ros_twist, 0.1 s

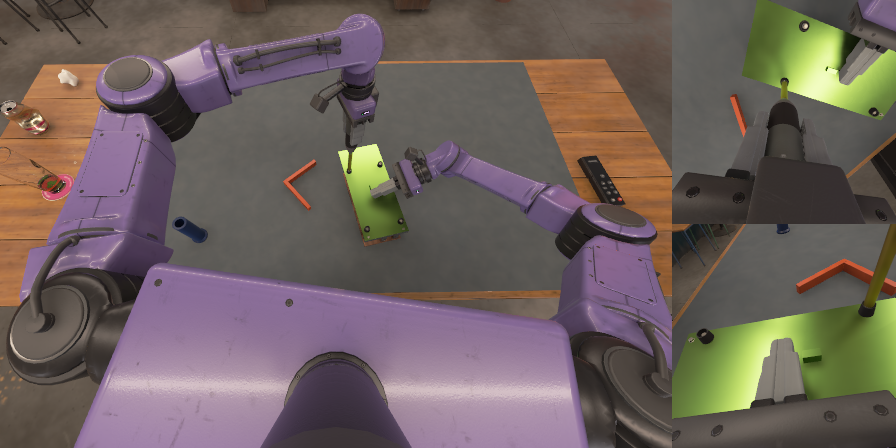R 463 -57 88, -33 81 -48, 92 38 0, 0. L 535 29 240, 0 0 -100, -87 -50 0, 33. Base. Camera 105 8 724, 36 5 -93, 14 -99 0

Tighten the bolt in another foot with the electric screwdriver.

right_twist: {linear: {x: 0.000, y: 0.000, z: 0.000}, angular: {x: 0.00, y: 0.00, z: 0.00}}
right_gripper: {position: 0.000}
left_twist: {linear: {x: 0.000, y: 0.000, z: 0.000}, angular: {x: 0.00, y: 0.00, z: 0.00}}
left_gripper: {position: 0.023}
cmd_vel: {linear: {x: 0.000, y: 0.000}, angular: {z: 0.00}}
